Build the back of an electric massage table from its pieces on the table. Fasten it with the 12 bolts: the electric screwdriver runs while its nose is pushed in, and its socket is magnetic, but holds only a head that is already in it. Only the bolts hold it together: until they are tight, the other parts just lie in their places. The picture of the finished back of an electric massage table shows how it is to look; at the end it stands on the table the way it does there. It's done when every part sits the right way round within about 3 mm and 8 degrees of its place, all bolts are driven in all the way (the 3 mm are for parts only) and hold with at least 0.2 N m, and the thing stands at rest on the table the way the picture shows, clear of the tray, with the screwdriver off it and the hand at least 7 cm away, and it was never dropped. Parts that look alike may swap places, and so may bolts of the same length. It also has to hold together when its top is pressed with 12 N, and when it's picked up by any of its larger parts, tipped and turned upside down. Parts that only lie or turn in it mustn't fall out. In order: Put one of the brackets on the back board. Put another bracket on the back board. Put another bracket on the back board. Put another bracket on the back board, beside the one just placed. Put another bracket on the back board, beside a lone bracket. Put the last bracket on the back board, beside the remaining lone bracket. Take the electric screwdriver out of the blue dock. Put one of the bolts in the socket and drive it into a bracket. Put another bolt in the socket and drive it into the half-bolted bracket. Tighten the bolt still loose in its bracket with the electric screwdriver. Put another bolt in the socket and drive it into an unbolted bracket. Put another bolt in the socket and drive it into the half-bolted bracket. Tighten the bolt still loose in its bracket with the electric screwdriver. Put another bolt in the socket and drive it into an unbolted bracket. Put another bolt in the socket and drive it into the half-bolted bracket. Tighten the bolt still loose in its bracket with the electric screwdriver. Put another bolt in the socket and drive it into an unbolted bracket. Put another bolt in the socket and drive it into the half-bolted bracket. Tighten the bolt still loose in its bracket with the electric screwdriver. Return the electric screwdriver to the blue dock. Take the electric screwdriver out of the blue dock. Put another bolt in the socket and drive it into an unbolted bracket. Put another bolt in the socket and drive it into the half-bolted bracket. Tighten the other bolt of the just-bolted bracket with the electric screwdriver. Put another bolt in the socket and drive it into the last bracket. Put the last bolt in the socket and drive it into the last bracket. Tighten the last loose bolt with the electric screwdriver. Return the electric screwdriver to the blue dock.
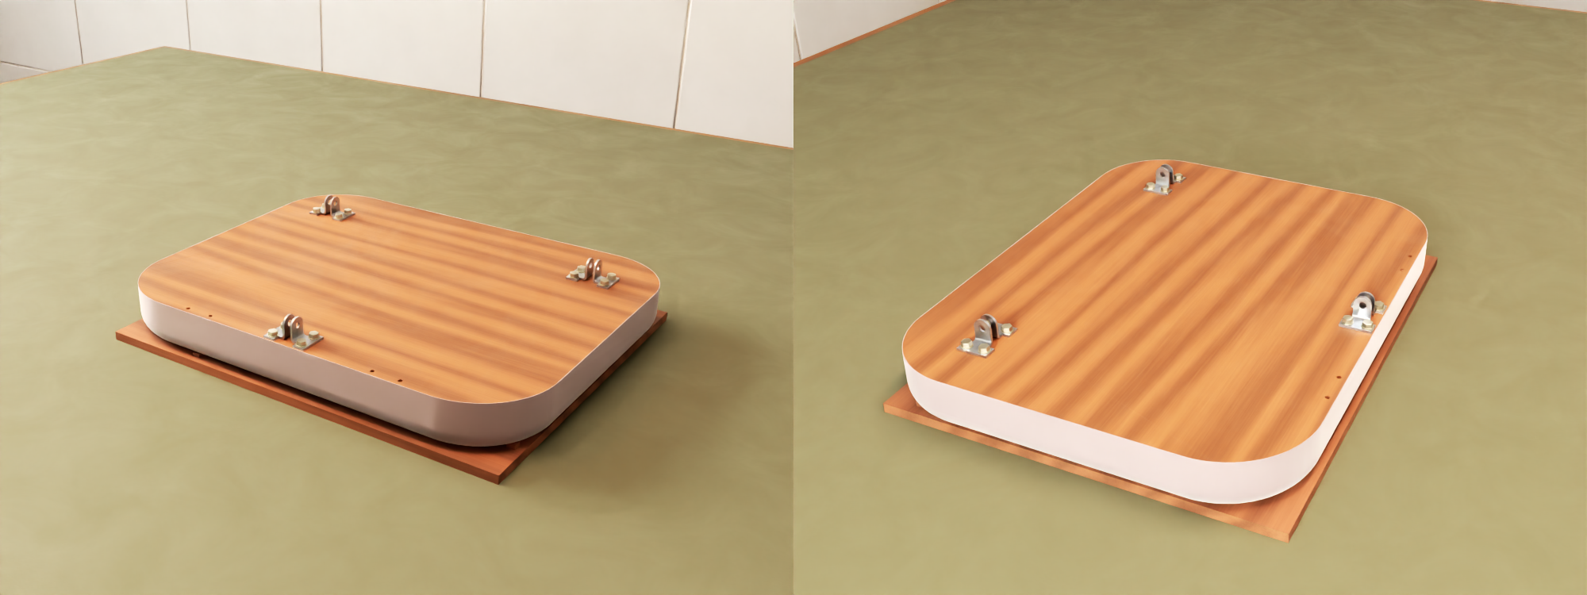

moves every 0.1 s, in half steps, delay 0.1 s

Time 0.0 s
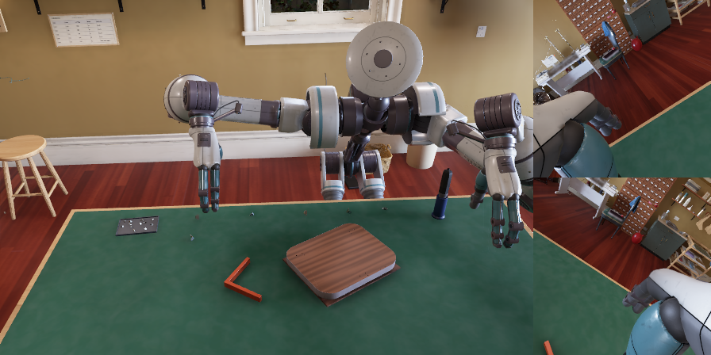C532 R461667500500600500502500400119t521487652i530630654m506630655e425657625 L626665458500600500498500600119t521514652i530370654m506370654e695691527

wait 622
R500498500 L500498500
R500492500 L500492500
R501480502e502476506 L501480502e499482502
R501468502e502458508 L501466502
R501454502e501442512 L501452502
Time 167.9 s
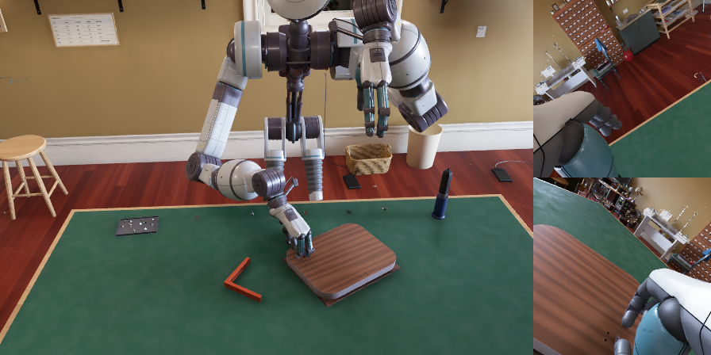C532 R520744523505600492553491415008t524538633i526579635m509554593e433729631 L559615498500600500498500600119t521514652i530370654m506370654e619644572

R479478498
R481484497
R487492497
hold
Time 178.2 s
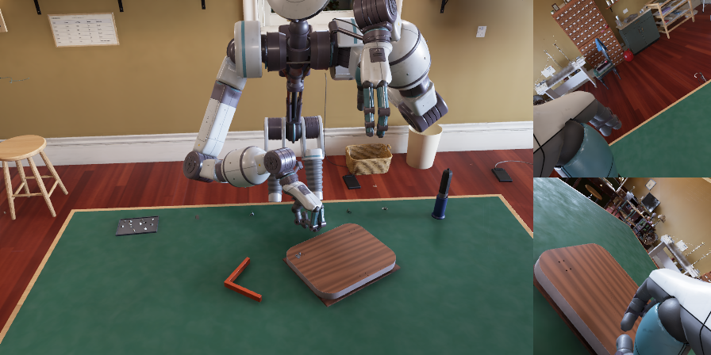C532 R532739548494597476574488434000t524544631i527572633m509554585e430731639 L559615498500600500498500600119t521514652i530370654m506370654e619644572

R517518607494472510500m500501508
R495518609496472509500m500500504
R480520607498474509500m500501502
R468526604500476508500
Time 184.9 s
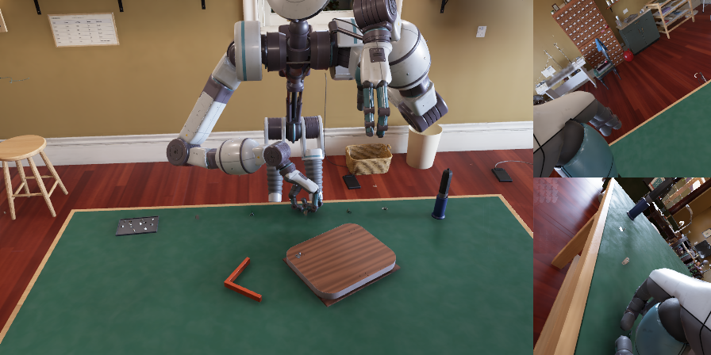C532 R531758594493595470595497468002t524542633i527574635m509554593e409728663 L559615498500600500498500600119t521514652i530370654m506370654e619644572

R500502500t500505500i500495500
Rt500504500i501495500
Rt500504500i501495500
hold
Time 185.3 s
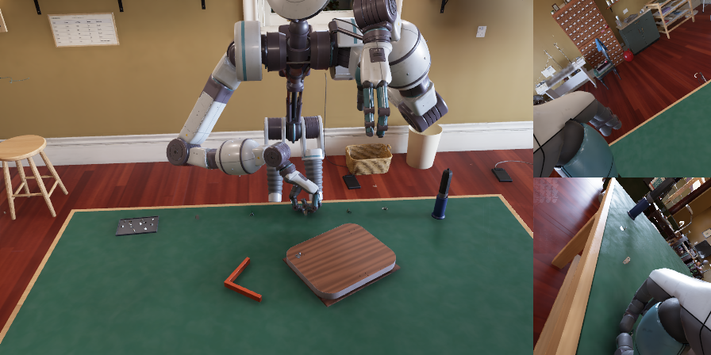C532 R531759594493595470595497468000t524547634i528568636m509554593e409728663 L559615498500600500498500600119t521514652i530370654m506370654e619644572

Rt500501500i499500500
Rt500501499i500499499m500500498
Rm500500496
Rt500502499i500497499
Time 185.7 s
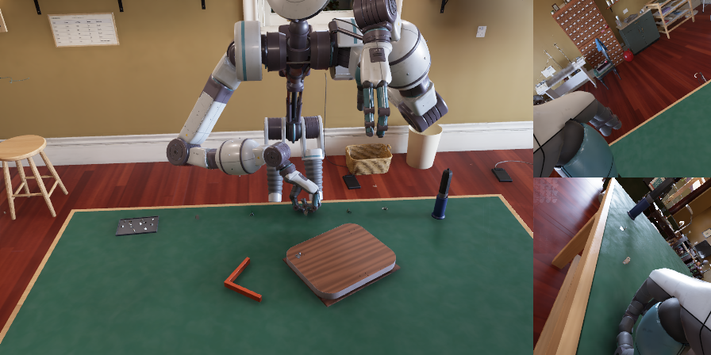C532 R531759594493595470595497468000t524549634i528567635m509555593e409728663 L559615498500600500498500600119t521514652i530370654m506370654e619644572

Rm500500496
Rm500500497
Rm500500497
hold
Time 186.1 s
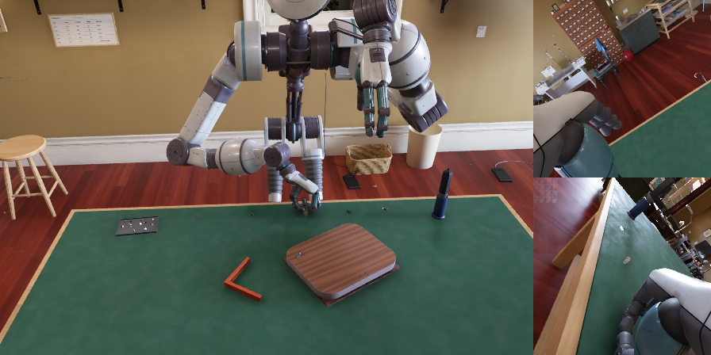C532 R531759594493595470595497468000t524549633i528566635m509555587e409728663 L559615498500600500498500600119t521514652i530370654m506370654e619644572

hold
R500498500505500496500
R499498498509500495500
R499496496517502493500
R499494496525502491500
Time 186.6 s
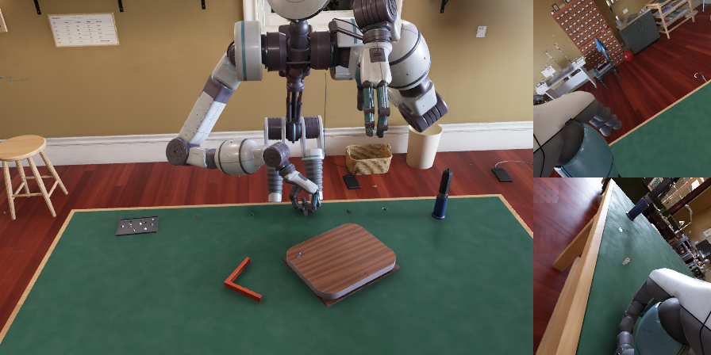C532 R531758594494596473595497468000t524549633i528566635m509555586e409727663 L559615498500600500498500600119t521514652i530370654m506370654e619644572

R498492494530504490500
R496492495534508489500
R496492495534514487500
R499494496534516487500
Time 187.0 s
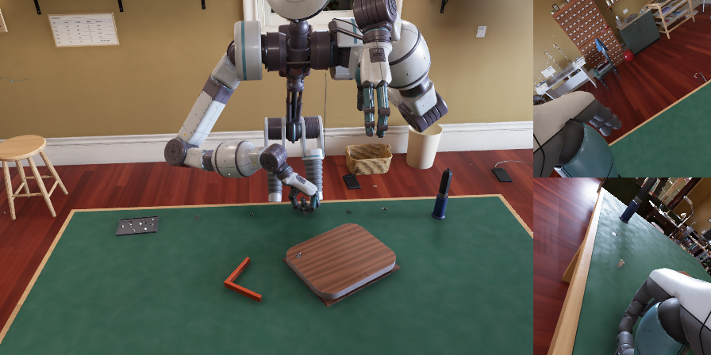C532 R531757594500600493593497465000t524549633i528566635m509555586e408726658 L559615498500600500498500600119t521514652i530370654m506370654e619644572

R499498496533518485500
R496496495533518485500
R495500497531518483500
R497498497530518481500
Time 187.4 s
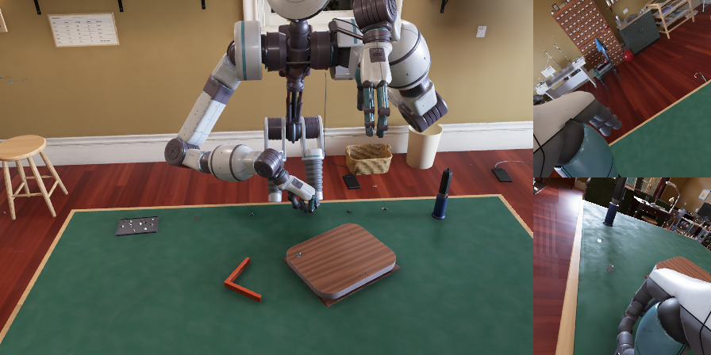C532 R531756594513598518587497451000t524549633i528566635m509555586e409726658 L559615498500600500498500600119t521514652i530370654m506370654e619644572

R495502497530518481500
R495502497530518481500
R496504499528518480500
R497502497527518478500
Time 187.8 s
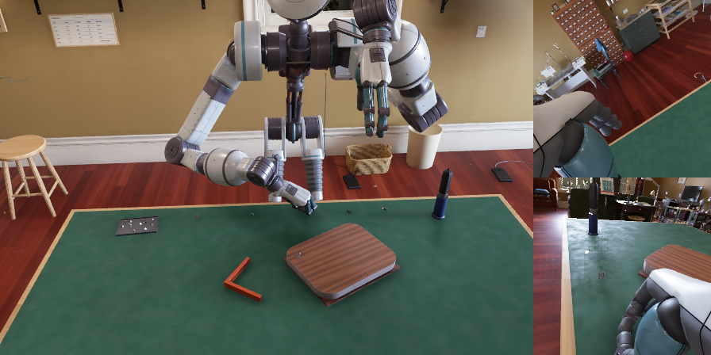C532 R531756595529589535580498440000t524549633i528566635m509555586e408726663 L559615498500600500498500600119t521514652i530370654m506370654e619644572

R496506499527518476500
R496506499525518477500
R496506501523518479500
R498506501518514483500
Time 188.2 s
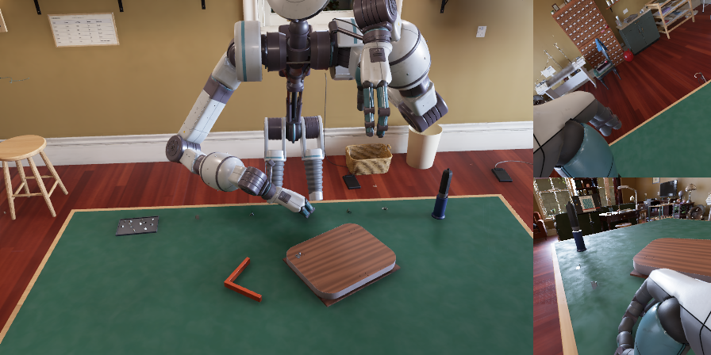C532 R531756595545577545572497431000t524549633i528566635m509555586e408727668 L559615498500600500498500600119t521514652i530370654m506370654e619644572

R498504501513510486500
R500504500508506490500
R499502498505504495500t500501500i500499500
Rt500499500i500501500
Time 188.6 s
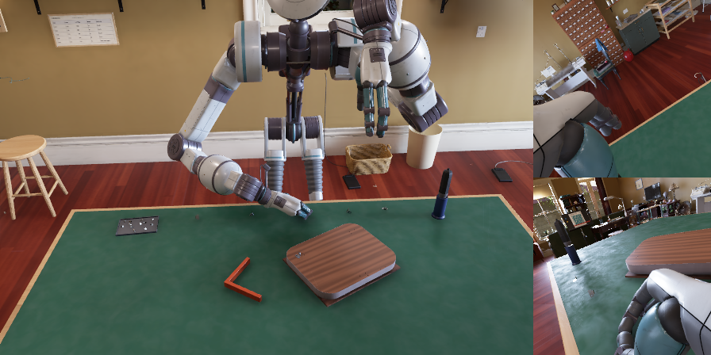C532 R531756595556567548567497425000t524549633i528566635m509555586e408728673 L559615498500600500498500600119t521514652i530370654m506370654e619644572

hold
Rt500498500i500502500
Rt500498500
Rt500496500i499505500m500500502
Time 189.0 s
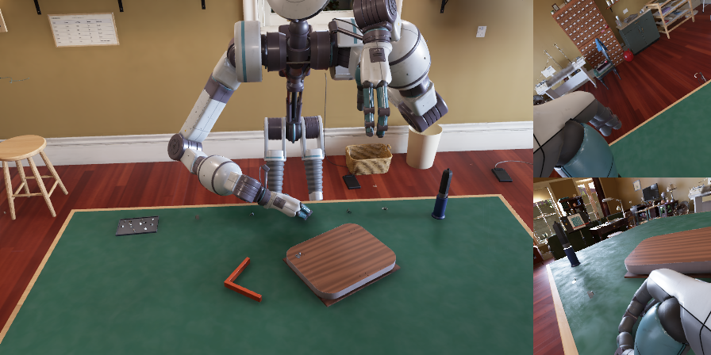C532 R531756595557566548566498425000t524548633i528567635m509555586e408728674 L559615498500600500498500600119t521514652i530370654m506370654e619644572

Rt500493500i499508500m500500505
Rt500492500i499509500m500499504
Rt500495500m500500504
Rm500500503
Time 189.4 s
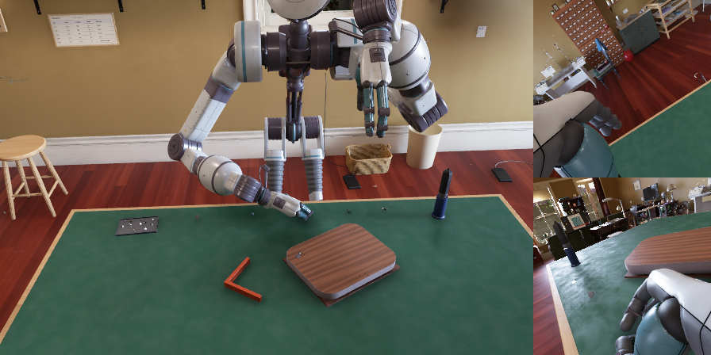C532 R531756595557566548566498425003t524541634i527574635m509554590e408728674 L559615498500600500498500600119t521514652i530370654m506370654e619644572

hold
hold
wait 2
R500494500
R500488500t501499500i500501500
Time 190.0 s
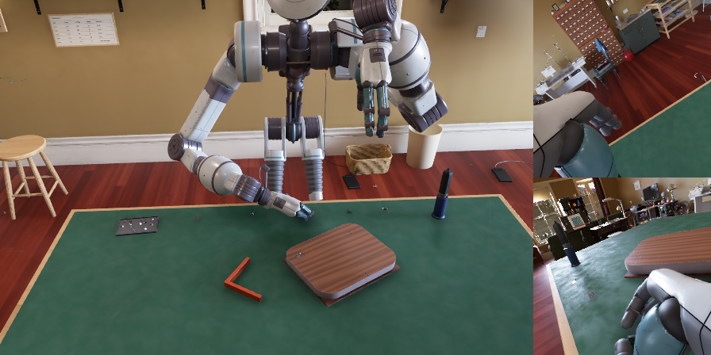C532 R531756595557566548566498425006t524539633i526577635m509554593e408728673 L559615498500600500498500600119t521514652i530370654m506370654e619644572

R500482500499496502500
R502478499497490503500t500499500
R503472497491480507500
R503472497488472509500
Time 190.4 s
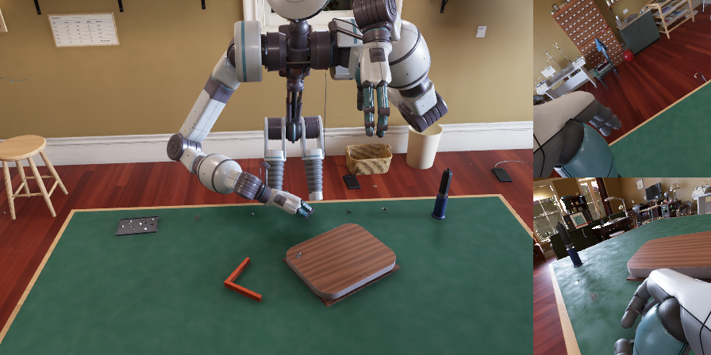C532 R531753595555567549568497427008t524538633i526578636m509554593e408728671 L559615498500600500498500600119t521514652i530370654m506370654e619644572

R505476495484466511500
R505484495484464511500
R505486495484464511500
R504488493484464509500
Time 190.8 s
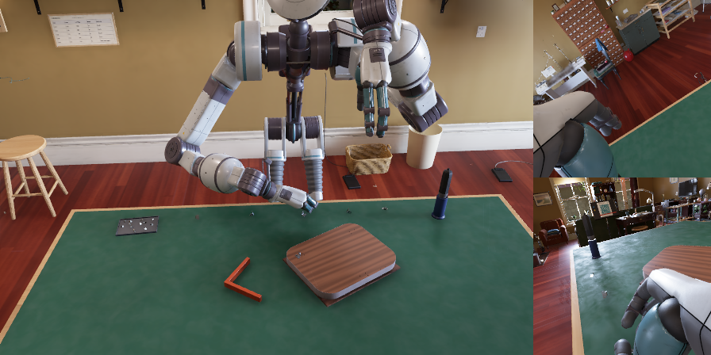C532 R532749594539576552583496444008t524538633i526578636m509554593e408726658 L559615498500600500498500600119t521514652i530370654m506370654e619644572

R504488493483464507500
R504490493483464505500
R504492493481464505500
R504496493481464505500
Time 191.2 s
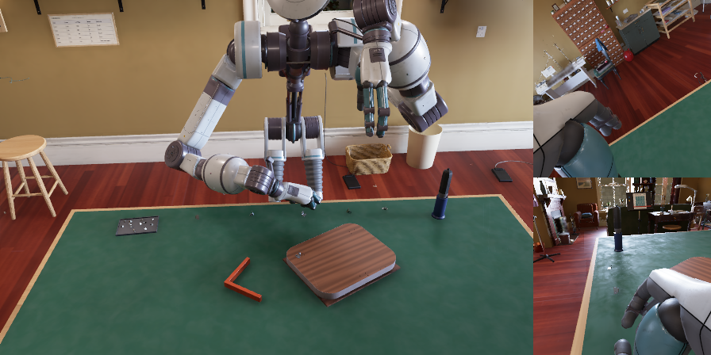C532 R532747593522584550594495467008t524538633i526578636m509554593e411724646 L559615498500600500498500600119t521514652i530370654m506370654e619644572

R504498491482464503500
R502500491482464501500
R502502493481464499500
R502502493481464499500
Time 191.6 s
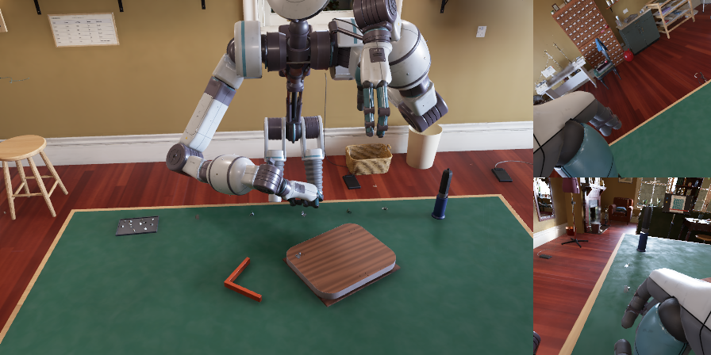C532 R532747591508591541600494493008t524538633i526578636m509554593e415722636 L559615498500600500498500600119t521514652i530370654m506370654e619644572

R503506495481464497500
R501506496481466497500
R501508498482466495500
R501508498484464494500
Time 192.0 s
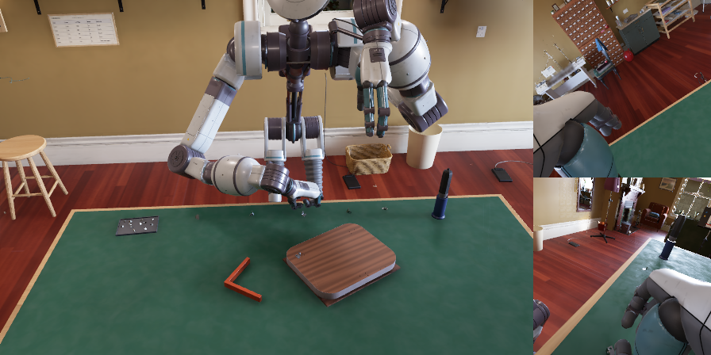C532 R532748589501596529598493519008t524538633i526578636m509554593e418720630 L559615498500600500498500600119t521514652i530370654m506370654e619644572

R499510498483464492500
R499510498483464490500
R498510501483464490500
R499510502485466490500
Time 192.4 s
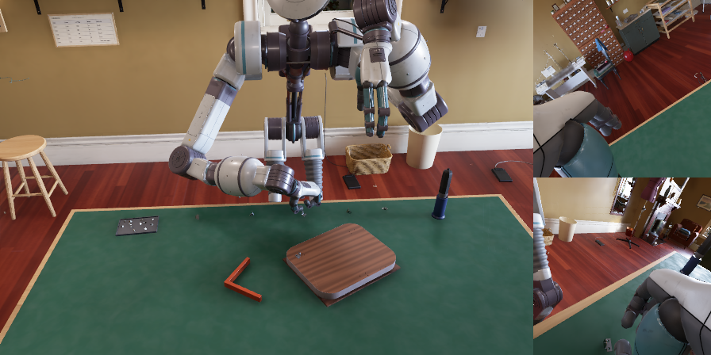C532 R532750588501598517589491544008t524538633i526578636m509554593e420719626 L559615498500600500498500600119t521514652i530370654m506370654e619644572

R498510501487470491500
R500508500489474491500
R500506500494482493500
R500504500497490497500
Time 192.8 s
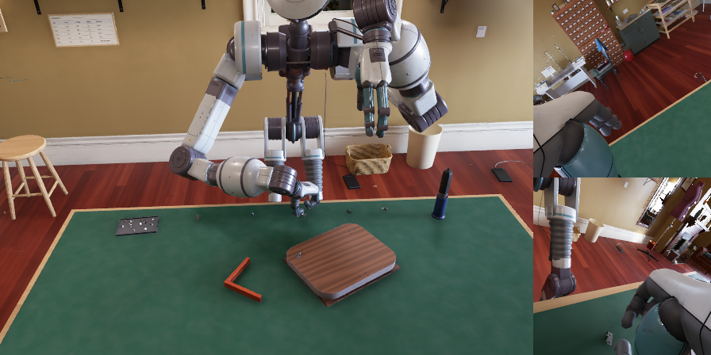C532 R532752588506600507576490565008t524538633i526578636m509554593e421718624 L559615498500600500498500600119t521514652i530370654m506370654e619644572

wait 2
R500500500500500500500
hold
Re491488490
hold
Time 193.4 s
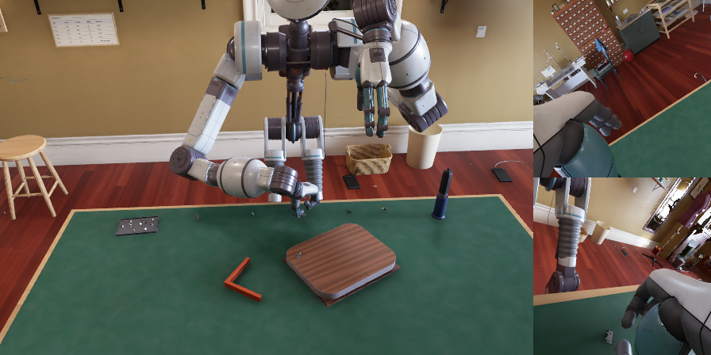C532 R532753588507600507574490567008t524538633i526578636m509554593e421718624 L559615498500600500498500600119t521514652i530370654m506370654e619644572

hold
hold
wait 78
R499500502500498500500
R497502505500496500500
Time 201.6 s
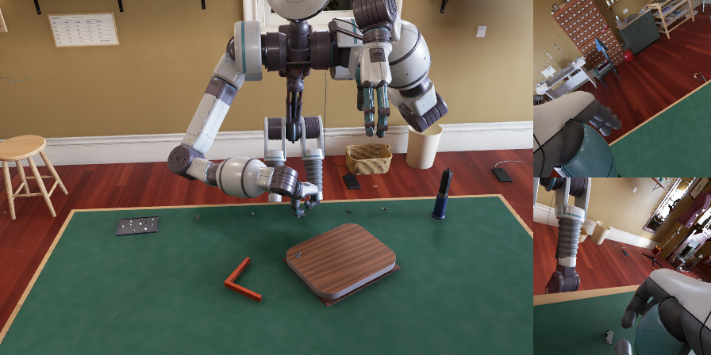C532 R532753588507600507574490567008t524538633i526578636m509554593e420717623 L559615498500600500498500600119t521514652i530370654m506370654e619644572

R496504509500490500500
R495506514500486500500
R494510516500482500500
R494514514500482500500
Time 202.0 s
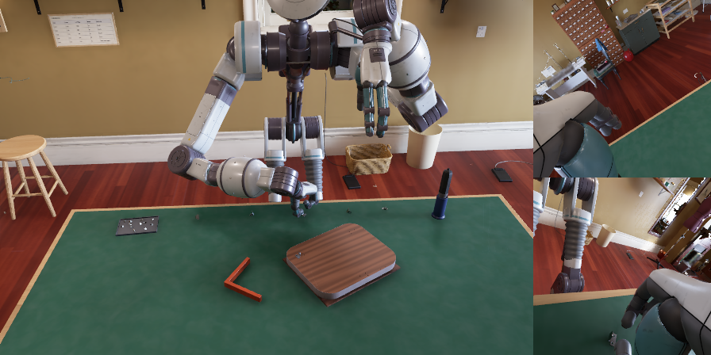C532 R531754590507600507568490572008t524538633i526578636m509554593e420716622 L559615498500600500498500600119t521514652i530370654m506370654e619644572

R495516512500484500500
R496516509500488500500
R499514504500492500500
R501510502
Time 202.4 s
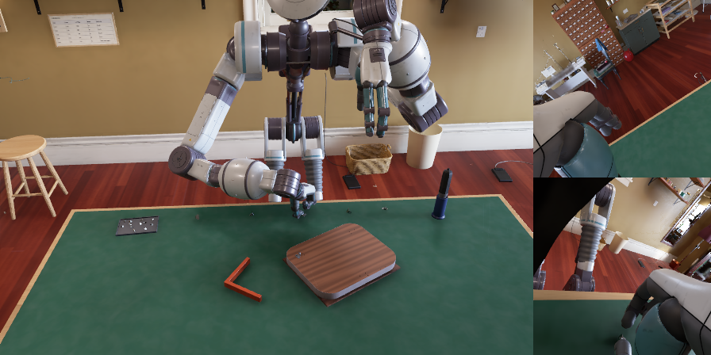C532 R530756592506600508561490579008t524538633i526578636m509554593e421717622 L559615498500600500498500600119t521514652i530370654m506370654e619644572

R500506500t500504500i500496500
Rt500506500i500495500
Ri500495500
Rt500503500i501495500
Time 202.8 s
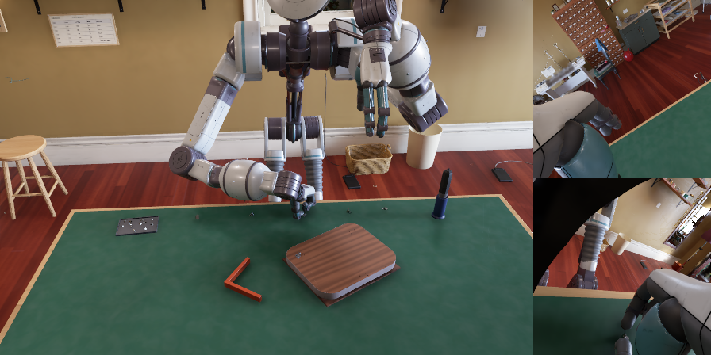C532 R530758593506600508560490580003t524541633i526575636m509554593e421717622 L559615498500600500498500600119t521514652i530370654m506370654e619644572

Rt500502500i501495500
Rt500503500i501495500
Rt500504500i500495500
Rt500500499i500499499
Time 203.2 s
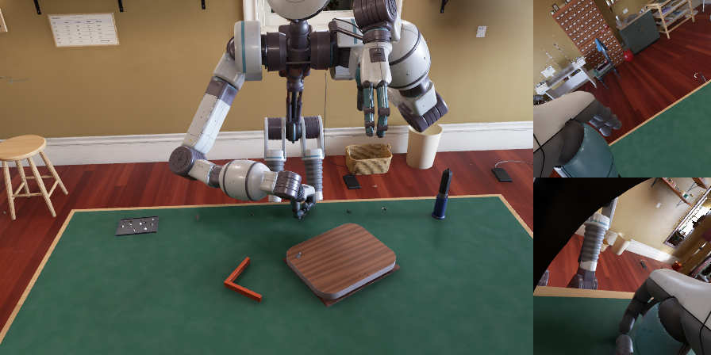C532 R530758593506600508560490580000t524544634i528569636m509554593e421717622 L559615498500600500498500600119t521514652i530370654m506370654e619644572

Rt500502498i500497498m500500498
Rt501503497i501496497m500499496
hold
Rt501505498i501495498m500500496
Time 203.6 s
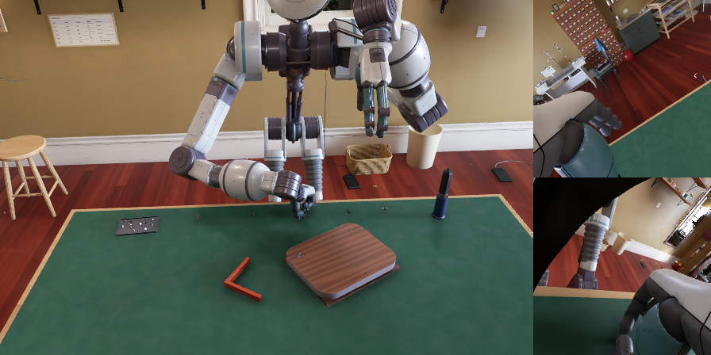C532 R530758593506600508560490580000t524544633i527569636m509554590e421717622 L559615498500600500498500600119t521514652i530370654m506370654e619644572

Rm500500496
Rm500500496
Rt500505498m500500496
Rm500500496
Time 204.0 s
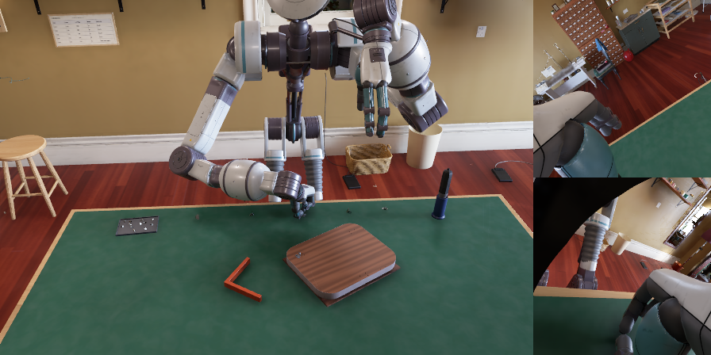C532 R530758593506600508560490580000t524544633i527569636m509554585e421717622 L559615498500600500498500600119t521514652i530370654m506370654e619644572

R500498500m500500496
R500494500
R501488498501502502500m500501498
R504480491499506502500
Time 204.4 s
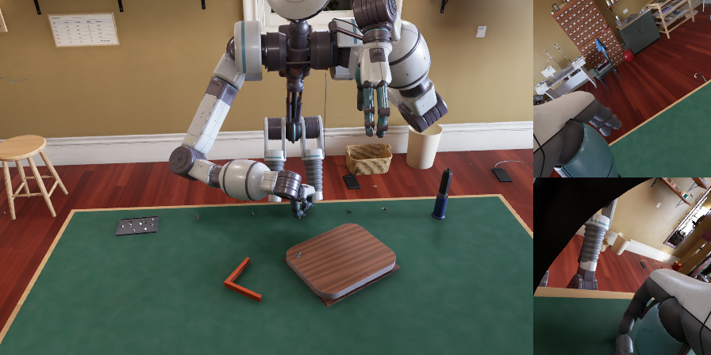C532 R530757593506600508560490580000t524544633i527569636m509554581e421717622 L559615498500600500498500600119t521514652i530370654m506370654e619644572

R507474481497512505500i501495497m500502498
R511468472496520507500
R516464460494528510500
R521460449493532512500
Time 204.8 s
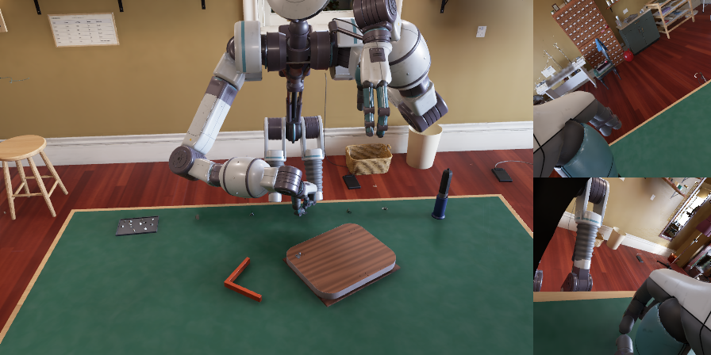C532 R531751588502600505568495573000t524544633i527569636m509556579e422715618 L559615498500600500498500600119t521514652i530370654m506370654e619644572

R523460442493536512500
R525458439493538512500
R523456440494538510500
R525452439494538508500
